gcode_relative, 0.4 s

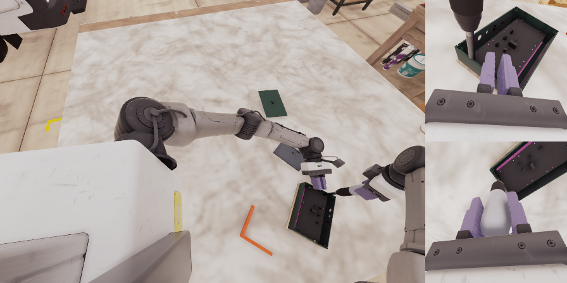R 668 50 978, 8 -19 -98, -89 -46 1, 34. L 628 85 831, -2 -97 -26, -100 2 0, 9. Base. Camera 168 60 1455, 5 42 -91, 99 -12 0

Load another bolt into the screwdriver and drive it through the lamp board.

T1 G91 G1 X-0.7 Y0.5 Z5.9 A0.0 B0.0 C0.0 S13.5
T2 G91 G1 X0.0 Y0.0 Z0.0 A0.0 B0.0 C0.0 S9.4
